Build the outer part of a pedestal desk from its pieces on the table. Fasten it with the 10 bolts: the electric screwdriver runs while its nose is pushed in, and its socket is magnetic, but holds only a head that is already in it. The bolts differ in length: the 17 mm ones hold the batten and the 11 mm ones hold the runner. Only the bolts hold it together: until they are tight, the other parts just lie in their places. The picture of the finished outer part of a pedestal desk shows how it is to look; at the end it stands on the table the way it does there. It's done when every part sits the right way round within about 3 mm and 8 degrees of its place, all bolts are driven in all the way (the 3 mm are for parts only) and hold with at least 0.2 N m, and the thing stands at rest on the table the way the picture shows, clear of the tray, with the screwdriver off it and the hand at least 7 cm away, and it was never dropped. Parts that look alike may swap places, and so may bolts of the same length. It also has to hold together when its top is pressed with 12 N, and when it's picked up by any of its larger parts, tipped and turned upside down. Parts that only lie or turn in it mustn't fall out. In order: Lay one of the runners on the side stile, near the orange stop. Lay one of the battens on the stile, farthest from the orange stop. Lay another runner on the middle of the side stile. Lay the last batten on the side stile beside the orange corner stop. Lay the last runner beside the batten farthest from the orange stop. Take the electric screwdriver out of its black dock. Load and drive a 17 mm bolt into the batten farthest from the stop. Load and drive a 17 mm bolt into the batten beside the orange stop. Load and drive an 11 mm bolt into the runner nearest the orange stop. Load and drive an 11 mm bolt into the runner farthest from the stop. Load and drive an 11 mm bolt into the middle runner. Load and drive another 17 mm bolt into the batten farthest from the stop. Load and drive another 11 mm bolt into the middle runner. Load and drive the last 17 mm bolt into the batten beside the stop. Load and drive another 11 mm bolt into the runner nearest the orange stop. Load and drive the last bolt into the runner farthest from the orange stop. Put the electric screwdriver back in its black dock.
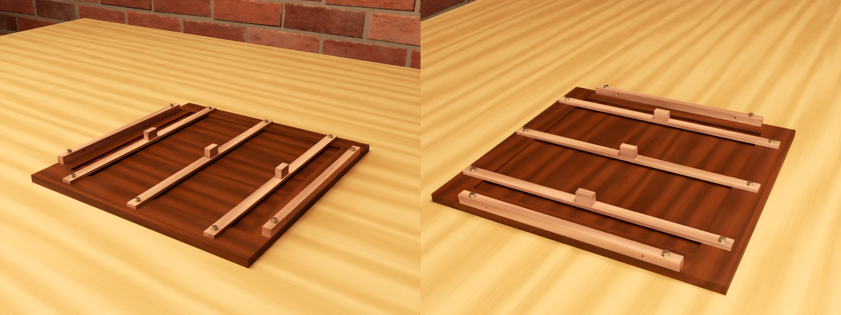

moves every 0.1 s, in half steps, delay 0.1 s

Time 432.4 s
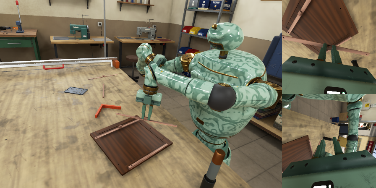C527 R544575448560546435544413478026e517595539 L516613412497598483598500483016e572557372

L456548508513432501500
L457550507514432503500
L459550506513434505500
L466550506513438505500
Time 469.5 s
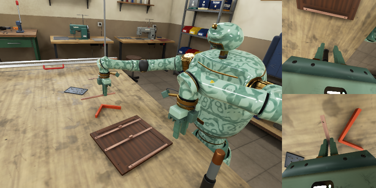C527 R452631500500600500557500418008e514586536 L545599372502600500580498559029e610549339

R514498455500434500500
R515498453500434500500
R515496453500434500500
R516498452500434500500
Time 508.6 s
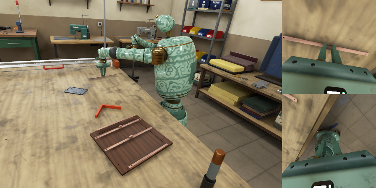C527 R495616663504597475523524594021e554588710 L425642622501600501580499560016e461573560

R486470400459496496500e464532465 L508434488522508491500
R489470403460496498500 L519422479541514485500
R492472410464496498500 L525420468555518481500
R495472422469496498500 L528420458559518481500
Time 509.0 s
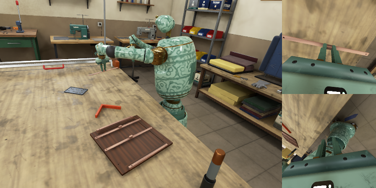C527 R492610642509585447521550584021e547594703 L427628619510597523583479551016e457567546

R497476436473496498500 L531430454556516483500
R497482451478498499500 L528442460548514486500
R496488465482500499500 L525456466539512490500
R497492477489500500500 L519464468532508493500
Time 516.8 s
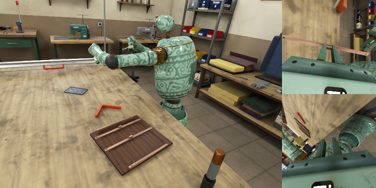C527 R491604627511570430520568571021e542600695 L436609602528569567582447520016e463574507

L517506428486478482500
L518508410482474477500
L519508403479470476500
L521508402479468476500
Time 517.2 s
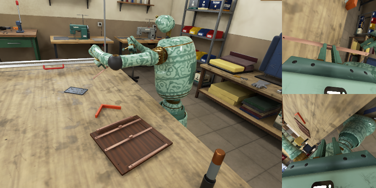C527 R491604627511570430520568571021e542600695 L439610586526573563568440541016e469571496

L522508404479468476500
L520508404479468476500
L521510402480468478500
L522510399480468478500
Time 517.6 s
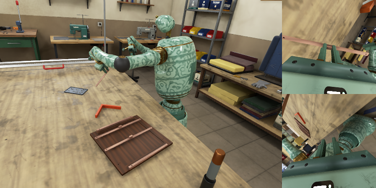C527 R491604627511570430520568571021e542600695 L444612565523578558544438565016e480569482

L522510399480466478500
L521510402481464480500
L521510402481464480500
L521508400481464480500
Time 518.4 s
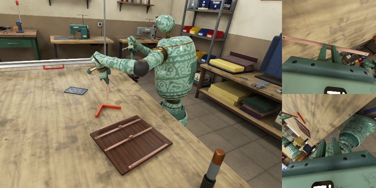C527 R491604627511570430520568571021e542600695 L453616522518586548485455588016e507567465

L522506404482462484500
L524508403480462484500
L526508402481462486500e548490490
L528508403484460487500
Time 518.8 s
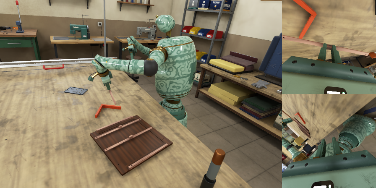C527 R491604627511570430520568571021e542600695 L458618500515590541455470584016e518565461

L532510406484460487500
L536510406485460489500
L542508408485460489500e549488497
L548504412485460489500
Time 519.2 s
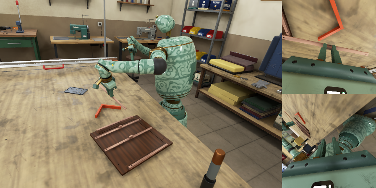C527 R491604627511570430520568571021e542600695 L465620479512593534429484568016e529561460

L553504415483460492500
L554510416483460492500e549486503
L551512415486460493500
L551510411486458493500e536492504
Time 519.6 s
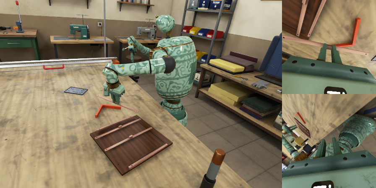C527 R491604627511570430520568571021e542600695 L476622461509596527410496544016e540558460

L550508409486458493500
L549512410487458495500
L548514412486458497500e523504503
L553512415486458497500
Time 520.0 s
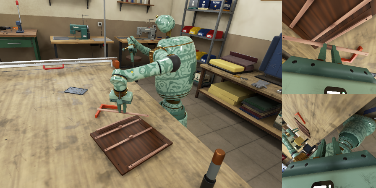C527 R491604627511570430520568571021e542600695 L487625441506598520401503513016e547556461

L556510417488458497500
L553508421488458497500e516504502
L551506420487458499500
L551502415487458499500
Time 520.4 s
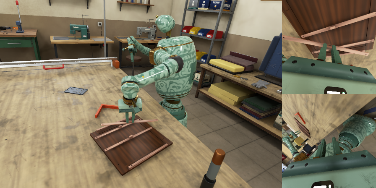C527 R491604627511570430520568571021e542600695 L499627423502599513402505480016e551557462

L549502412487458501500
L548504412487458501500
L544512420489460500500
L537522434490464502500
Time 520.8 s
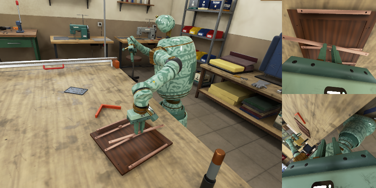C527 R491604627511570430520568571021e542600695 L511628404499600505414502450016e549560461

L527532452492474501500
L516538471496486500500
L505536487
L498528496498500501500
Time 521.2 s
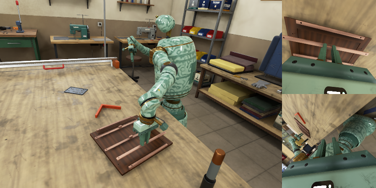C527 R491604627511570430520568571021e542600695 L516635395498600501423499436016e544566460

L500516500
hold
hold
L498500501
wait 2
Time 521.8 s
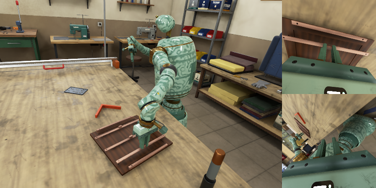C527 R491604627511570430520568571021e542600695 L516639395498600500423498436016e544569460

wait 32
L502502499
L502506499
L502512499
L501516497
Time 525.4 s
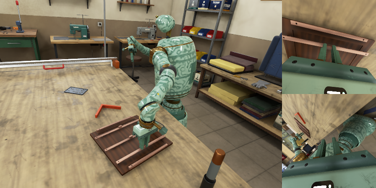C527 R491604627511570430520568571021e542600695 L516640395498600500423498436016e543570460

L501514497
L499508498
L500504500
hold
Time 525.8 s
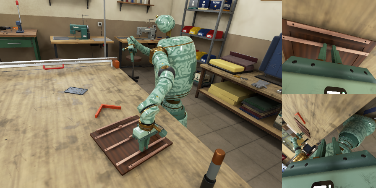C527 R491604627511570430520568571021e542600695 L516642394498600500423499436016e542572460

hold
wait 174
L500502500500500500514
hold
hold
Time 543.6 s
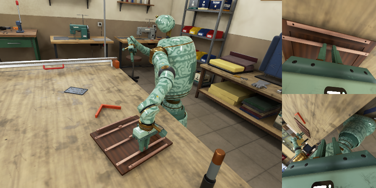C527 R491604627511570430520568571021e542600695 L516642394498600500423499436030e542572460

hold
hold
L502488499
L501474502500502500500
L493458509500510500500
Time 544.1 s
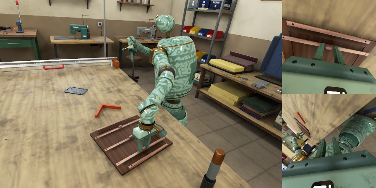C527 R491604627511570430520568571021e542600695 L516642394498600500423499436030e542571460

L483446516500522500500
L468444533497540499500
L453450548497554497500
L447458559497560497500e529470507
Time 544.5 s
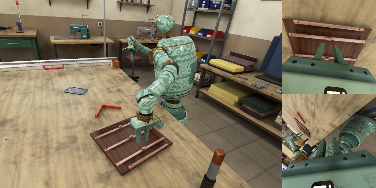C527 R491604627512570430520568571021e542600695 L512631398498600499413498450030e547563460

L443468565497562499500
L439472567496564502500
L436472569496564502500
L436472569496564502500
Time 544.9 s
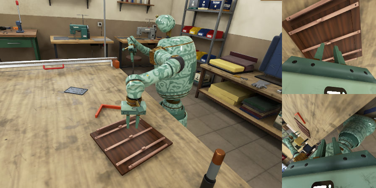C527 R491604627512570430520568571021e542600695 L499623412499600496400498495030e552557462

L435472567496564502525e494500501
L433472568496564502500
L432472570496564502500e483506496
L432472570497564503500
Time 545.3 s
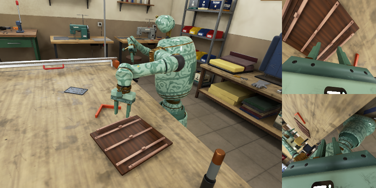C527 R491604627512570430520568571021e541600695 L485617427495600493409499542055e552555462

L434472569497562503500
L434472569497562503500e468512492
L431470568498564505500
L432472566500562504500
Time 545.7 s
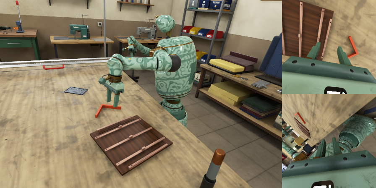C527 R491604627511570430520568571021e542600695 L470611443490599493440499580055e546557461

L437476566500562504500e453516496
L438478568501562506500
L436476570501562506500
L438474570501562506500e439516500
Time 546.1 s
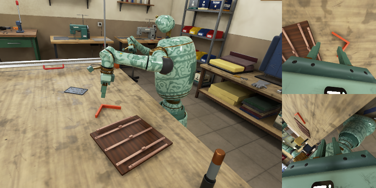C527 R491604627512570430520568571021e542600695 L455605457484599499484498599055e536560460

L438474568501560506500
L435472567500544504500
L438470568501524502500
L438470570501512502500e424506519
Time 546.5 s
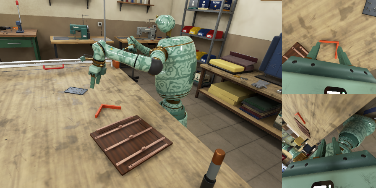C527 R491604627511570430520568571021e542600695 L441599472482598506526499597055e522562461

L440470569
L439472567
L441474566
L441474566
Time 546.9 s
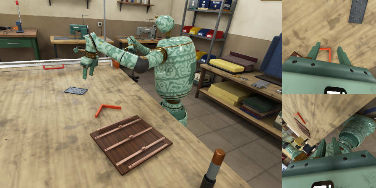C527 R491604627512570430520568571021e541600695 L427593487482598508531498595055e504563466

L438472568
L438470570e418508559
L440470569
L441472566
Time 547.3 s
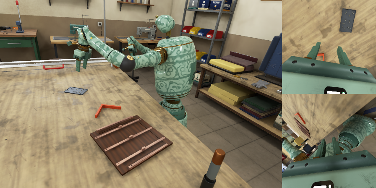C527 R491604627511570430520568571021e542600695 L414587502482598508531498595055e486566477

L439474565
L441474560
L449474554
L460476543
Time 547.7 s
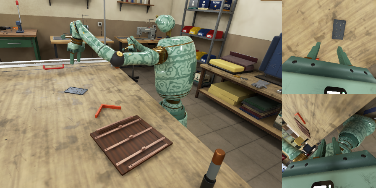C527 R491604627512570430520568571021e542600695 L400581517482598508531498595055e471564494

L468482533
L479488522
L488492512
L493494505
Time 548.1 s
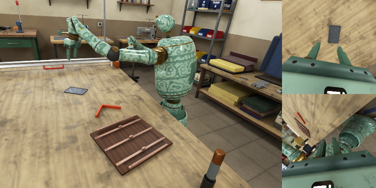C527 R491604627511570430520568571021e542600695 L393578525482598508531498595055e464561506

hold
hold
hold
hold
hold
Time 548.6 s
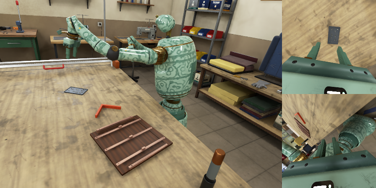C527 R491604627511570430520568571021e542600695 L392577525481598508531498595055e464560507

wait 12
B499501506
B497504518
B495506532
B493508545
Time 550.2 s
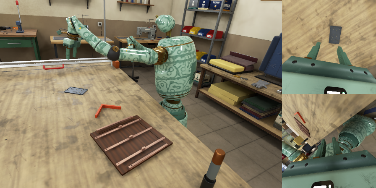C527 R490604624513570430518568571021e539600693 L394577520481598507529499596055e466560503

B491511555
B489512563
B488513570
L504498498 B487514574
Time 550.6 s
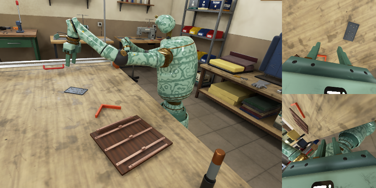C527 R485604601524570433506568573021e523600678 L407577484480598504513498599055e481560479

B488514573
B488513570
B489512565
B491511557
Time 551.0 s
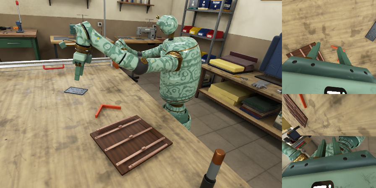C527 R485604570538570440490568573021e505600653 L434578438480598500491498600055e508560450

B492509546
B494507534
B497504521
B499502510
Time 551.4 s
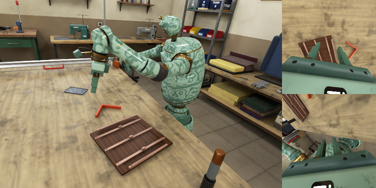C527 R489604550547570446480567571021e496600635 L458577412480598497477498597055e528560434

B499503510
B499505521
B499508535
B499511547
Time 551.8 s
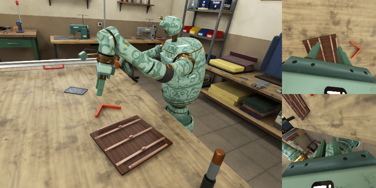C527 R490604544549570448476568570021e494600629 L465577405480598496472499596055e535560430

B498514557
B497516565
B497517571
B497517574
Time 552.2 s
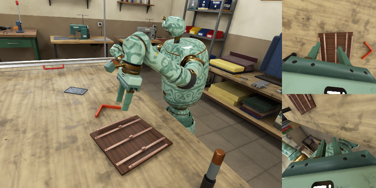C527 R495604520557570457465568565021e485600605 L495577379481598492456499590055e559560415

B497517574
B497517569
B497515563
B498513555
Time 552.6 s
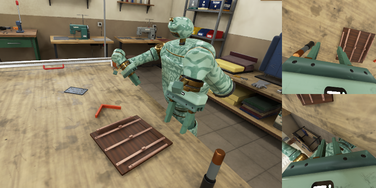C527 R509604491565570471452568556021e480600572 L539577353483598489438498578055e594560403

B499511544
B499508531
B499504518
hold
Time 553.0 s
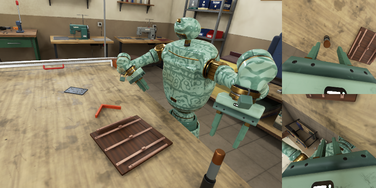C527 R520604475568570480444567549021e481600551 L569578342485598487428498569055e617560399

hold
hold
hold
hold
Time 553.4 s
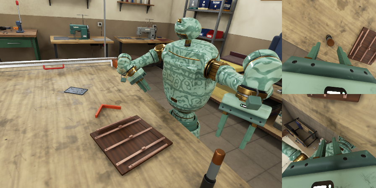C527 R521604474569570481444568548021e481600549 L572577342485598486427498568055e619560399

hold
hold
hold
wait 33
R496500506504504500500 L496500500
